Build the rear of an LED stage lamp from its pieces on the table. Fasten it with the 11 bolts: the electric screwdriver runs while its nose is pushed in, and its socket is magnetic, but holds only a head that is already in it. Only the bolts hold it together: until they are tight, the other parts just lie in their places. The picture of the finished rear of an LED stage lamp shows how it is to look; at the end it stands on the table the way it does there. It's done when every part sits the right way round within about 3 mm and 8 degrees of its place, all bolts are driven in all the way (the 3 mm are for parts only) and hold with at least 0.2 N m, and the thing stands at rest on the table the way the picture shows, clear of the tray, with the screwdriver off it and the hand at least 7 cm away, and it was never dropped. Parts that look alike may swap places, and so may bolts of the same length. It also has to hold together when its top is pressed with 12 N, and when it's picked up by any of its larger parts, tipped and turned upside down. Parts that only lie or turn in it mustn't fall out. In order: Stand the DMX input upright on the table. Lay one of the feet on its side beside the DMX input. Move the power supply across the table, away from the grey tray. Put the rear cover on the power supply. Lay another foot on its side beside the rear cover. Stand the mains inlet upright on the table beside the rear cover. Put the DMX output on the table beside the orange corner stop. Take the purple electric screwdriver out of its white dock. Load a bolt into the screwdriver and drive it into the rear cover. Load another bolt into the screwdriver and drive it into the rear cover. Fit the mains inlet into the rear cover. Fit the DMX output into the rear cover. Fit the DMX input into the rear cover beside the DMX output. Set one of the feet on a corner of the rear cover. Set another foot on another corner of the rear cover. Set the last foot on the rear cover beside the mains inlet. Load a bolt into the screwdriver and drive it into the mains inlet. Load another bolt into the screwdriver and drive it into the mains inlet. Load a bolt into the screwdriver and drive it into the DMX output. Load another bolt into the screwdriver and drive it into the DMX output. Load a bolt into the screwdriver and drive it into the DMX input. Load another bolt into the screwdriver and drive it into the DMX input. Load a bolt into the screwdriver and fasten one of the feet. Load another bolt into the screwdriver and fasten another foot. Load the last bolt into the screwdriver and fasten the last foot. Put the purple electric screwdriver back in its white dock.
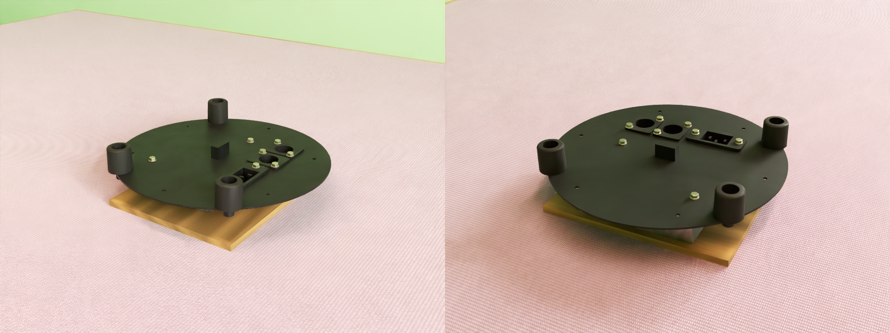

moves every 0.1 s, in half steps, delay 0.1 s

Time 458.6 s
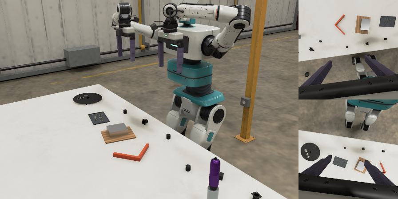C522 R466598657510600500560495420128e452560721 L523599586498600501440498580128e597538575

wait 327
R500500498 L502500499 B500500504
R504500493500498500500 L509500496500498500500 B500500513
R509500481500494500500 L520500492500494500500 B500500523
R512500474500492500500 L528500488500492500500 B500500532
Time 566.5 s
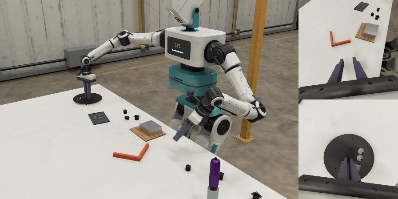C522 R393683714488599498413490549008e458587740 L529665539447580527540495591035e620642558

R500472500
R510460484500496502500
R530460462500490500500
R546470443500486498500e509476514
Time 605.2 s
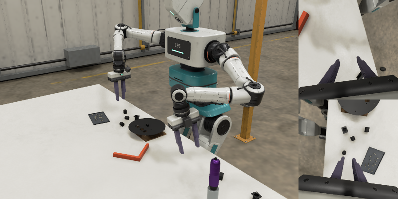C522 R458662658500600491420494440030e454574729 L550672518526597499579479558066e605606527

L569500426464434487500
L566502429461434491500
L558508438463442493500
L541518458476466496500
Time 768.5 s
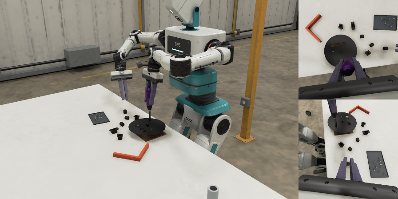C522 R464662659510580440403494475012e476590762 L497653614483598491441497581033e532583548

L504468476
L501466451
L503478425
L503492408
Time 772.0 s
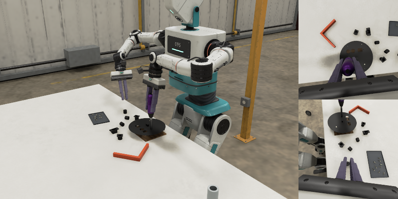C522 R464662659510580440403494475012e476590762 L499654589483598491440497580033e551584533

hold
hold
hold
L502508500
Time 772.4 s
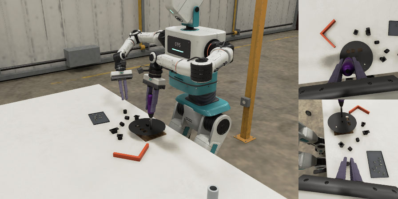C522 R464662659510580440403494475012e476590762 L499654589483598490440498580033e551584533

hold
L502508500
L502510500
hold
L502510500
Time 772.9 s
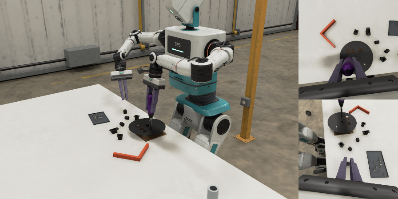C522 R464662659510580440403494475012e476590762 L499654589483598491440497580033e551585533

hold
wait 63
R499500498500498502526 L502508500
R496502481502486509500 L501496502
R493502461506472520500 L504480501e502482499
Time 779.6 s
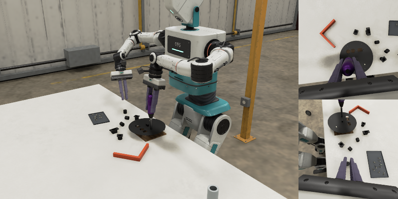C522 R464662658511580441405491470015e475591761 L499653589483598490440498580033e551584533

R491502440510454529500 L511468488
R489502425512440536500 L523454473
R486502419514434538500 L536462453
R484502418514432536500e437528382 L546474435
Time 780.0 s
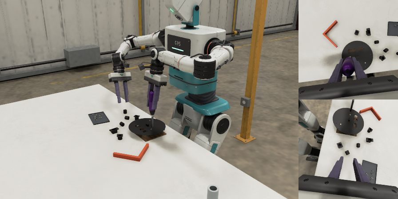C522 R462664644512588453431474433038e462601742 L504646584483598491440497580033e559580529

R486500419515430532500 L552480428500500500500
R486498419516430528500 L554480428
R486500421514428526500 L554478428
R488504421515426522500 L554478428
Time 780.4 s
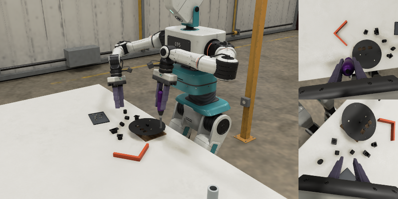C522 R457664627513595471484474405038e452602714 L515642567483598492441497580033e582580523

R488504419518426521500 L555478431
R487502417518426519500 L555478431
R488504419517426514500 L556478429500500500500
R488506427518430510500 L553480430
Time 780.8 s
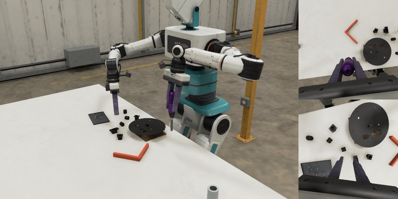C522 R453665612512599490535486407038e453599684 L526637554483598492441497580033e605580524

R492518449511454507500 L547482441
R496532472503480503500 L535486455
R498538491 L518490477
R499532498 L504496493
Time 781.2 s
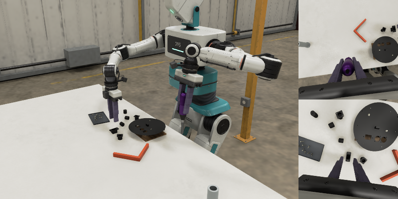C522 R450669602510599501561495421038e457599672 L535634542483598492441496580033e617581528

R500518500
R500506500
hold
R500500500
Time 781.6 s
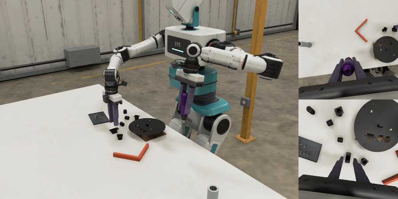C522 R450673602510600501560494421038e457600672 L535634541483598492441497580033e617581527

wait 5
R500508500
R500518500
R500526500
R500528500
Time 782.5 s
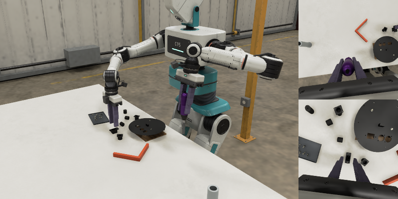C522 R450676602510600501560494420038e458602671 L535634541483598492441497580033e617581527

R500528500
R500528500
R500522500
R500510500
